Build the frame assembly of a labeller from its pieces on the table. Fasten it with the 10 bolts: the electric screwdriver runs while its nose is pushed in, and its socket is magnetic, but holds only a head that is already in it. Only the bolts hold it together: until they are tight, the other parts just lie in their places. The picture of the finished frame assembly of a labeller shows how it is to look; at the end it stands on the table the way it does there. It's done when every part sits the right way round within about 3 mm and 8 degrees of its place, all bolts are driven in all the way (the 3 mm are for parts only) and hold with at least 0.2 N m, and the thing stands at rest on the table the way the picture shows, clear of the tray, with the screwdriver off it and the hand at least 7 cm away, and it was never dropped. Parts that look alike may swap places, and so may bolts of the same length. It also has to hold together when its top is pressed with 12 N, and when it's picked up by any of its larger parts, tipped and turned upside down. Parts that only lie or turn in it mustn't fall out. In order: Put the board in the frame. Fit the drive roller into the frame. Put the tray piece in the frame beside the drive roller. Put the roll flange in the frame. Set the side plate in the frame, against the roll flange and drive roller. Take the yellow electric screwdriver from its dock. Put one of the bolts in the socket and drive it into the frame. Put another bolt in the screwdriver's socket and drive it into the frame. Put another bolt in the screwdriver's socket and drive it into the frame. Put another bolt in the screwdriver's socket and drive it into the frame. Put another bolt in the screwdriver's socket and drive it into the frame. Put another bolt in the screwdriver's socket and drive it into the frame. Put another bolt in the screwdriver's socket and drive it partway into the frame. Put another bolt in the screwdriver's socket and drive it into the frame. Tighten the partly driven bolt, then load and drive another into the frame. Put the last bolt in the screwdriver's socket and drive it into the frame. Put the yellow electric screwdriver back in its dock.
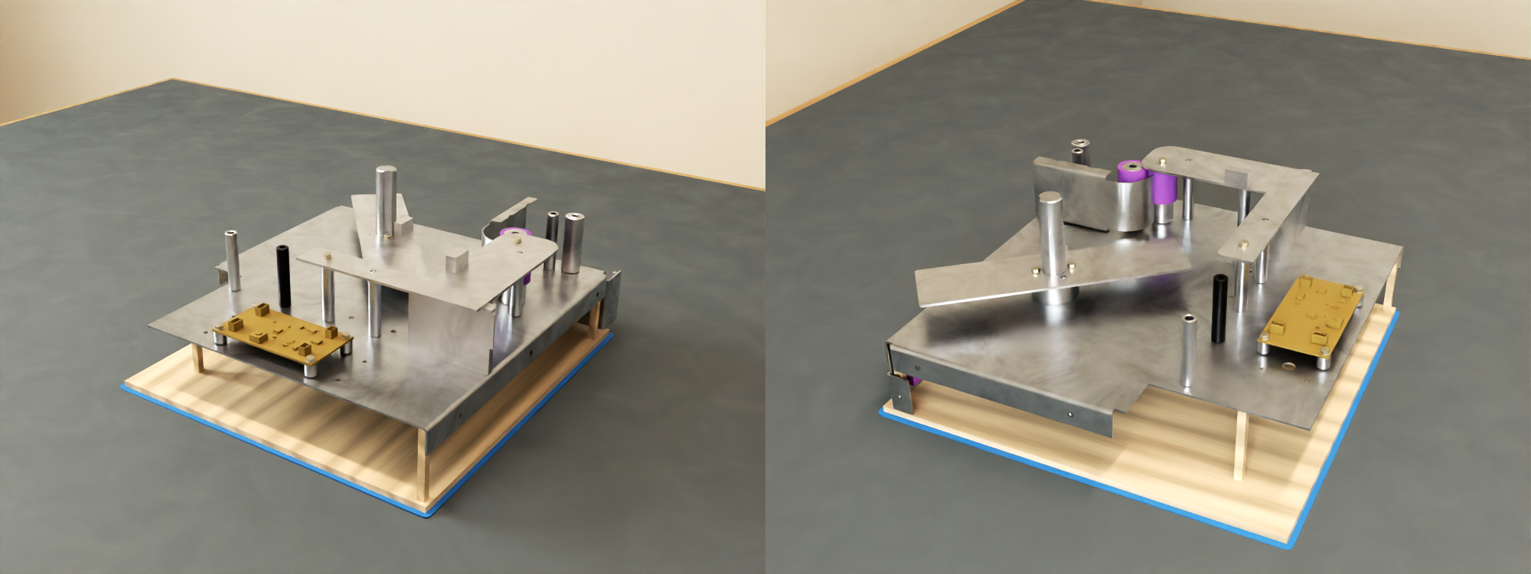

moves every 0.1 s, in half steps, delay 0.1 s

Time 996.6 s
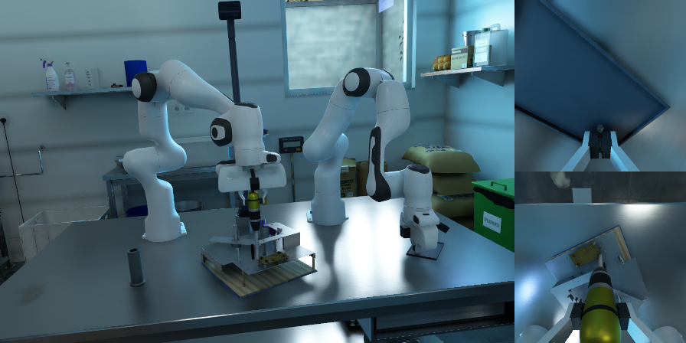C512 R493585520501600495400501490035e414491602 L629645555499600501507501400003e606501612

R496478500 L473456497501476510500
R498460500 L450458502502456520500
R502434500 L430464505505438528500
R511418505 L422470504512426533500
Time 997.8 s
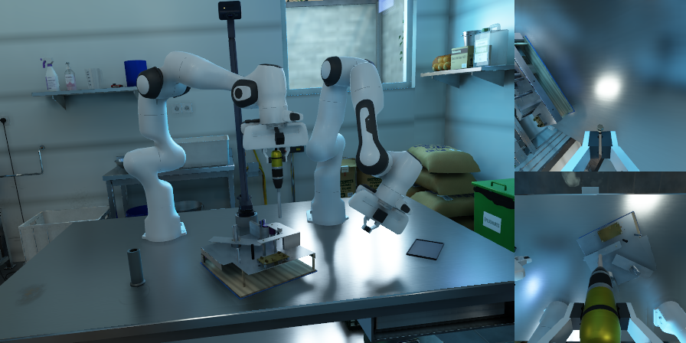C512 R514557540501600494400500491035e415489610 L583624555442581499581558495003e589489624

R573472568 L407464501555440538500
R563482557 L406466503557444537500
R548492543 L407470501561446539500
R527498525 L409472499565450540500
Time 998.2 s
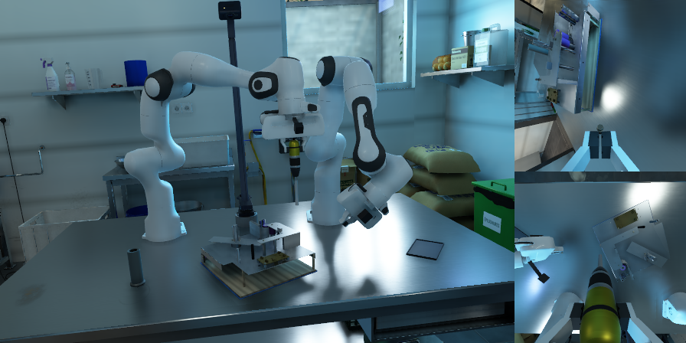C512 R529552554501600494400500490035e421491610 L564617556423563499553566553003e585488625

R513502510 L413470499569456540500
L414470503573462537500e516510484
L416470502573468537500
L424474501569472536500
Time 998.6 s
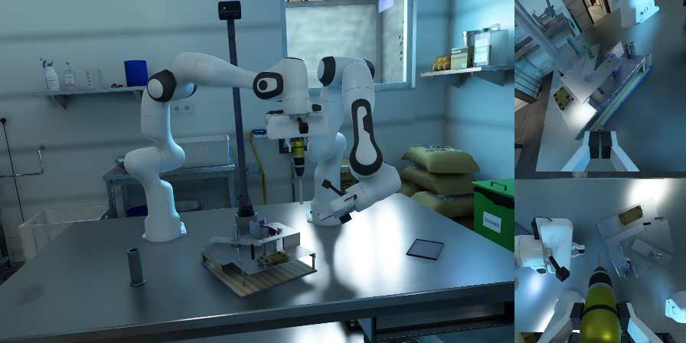C512 R532553556501600494400501490035e423492610 L545611556409541499515536592003e586489622

R500496498502500500500 L440478501556480529500
L460486503537488520500
R500498500 L476492503520494512500
L490496501509498505500
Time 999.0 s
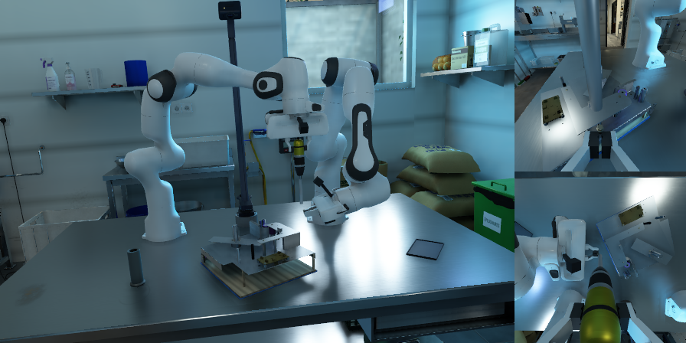C512 R532552556501600495400501490035e423492609 L534607556403524498499503600003e589491619

hold
hold
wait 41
R500500500
R500504500
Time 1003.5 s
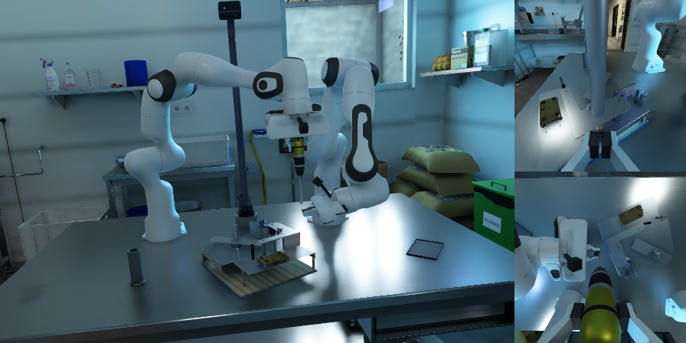C512 R532552556501600495400501490035e423492610 L533606556403523498498500600003e589491618

R500510502
R500516504
R502520504
R502522502 L500502500
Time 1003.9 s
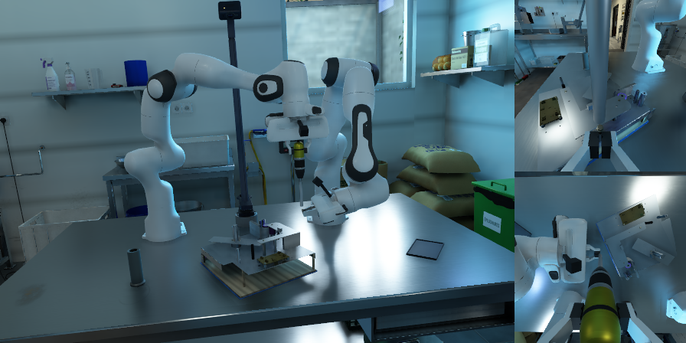C512 R532555556501600495400501490035e423492609 L533606556403523498498500600003e589491618

R502518500 L500500500501500506500
R500512500 L498500500500500514500
R498510498 L498498500499500522500
L496496500499500528500
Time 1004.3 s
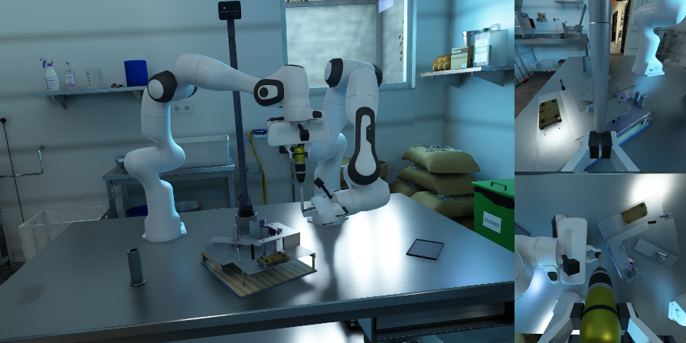C512 R532558556502600495401501490035e423492609 L533607556401517498498500600003e592493617

R500506498 L498496500499500526500
R500506498 L498498502500500520500
R500510498
R500510498 L498496500500500504500
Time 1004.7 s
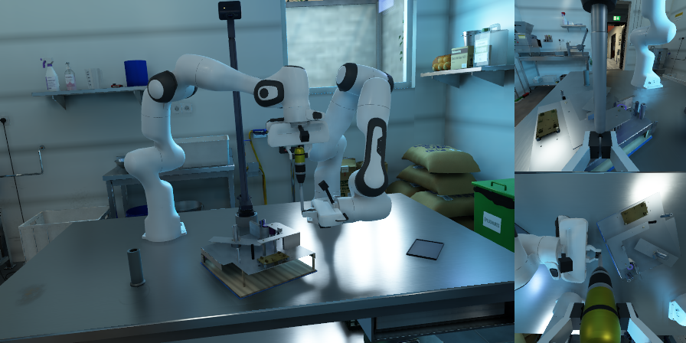C512 R532559556502600496401501490035e423492609 L533606556400501498498500600002e601500611

R502510498
hold
R502508500
R500502500 L500498500
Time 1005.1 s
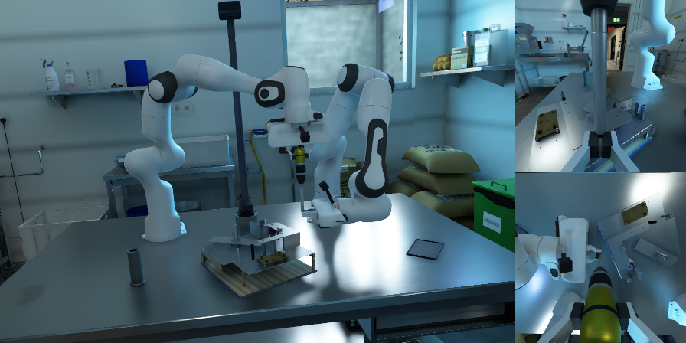C512 R532559556501600496401501490035e424493608 L533606556400500498498500600003e602500611

R500500500
R500500500
hold
R500502498
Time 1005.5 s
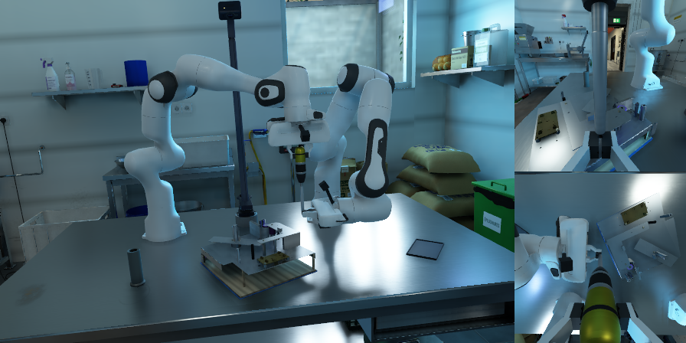C512 R532558556501600495401501490035e424493609 L533606556400500498498500600003e602500611

hold
hold
hold
R500502500
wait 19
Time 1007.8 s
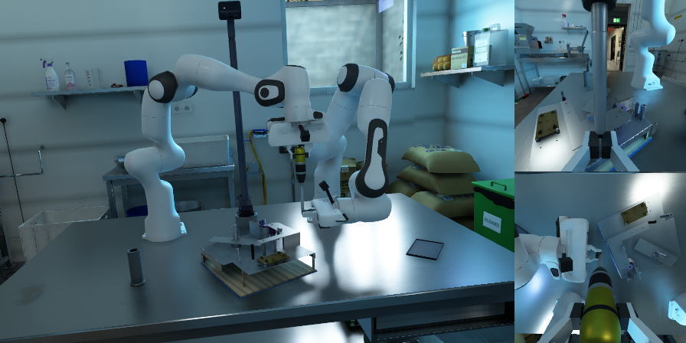C512 R532558556501600496400501490035e424493609 L533606556400500498498500600003e602500611

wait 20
R500498500
L500498500500500500515
R500498500 L500498500500500500509
R500498500
hold
hold
hold
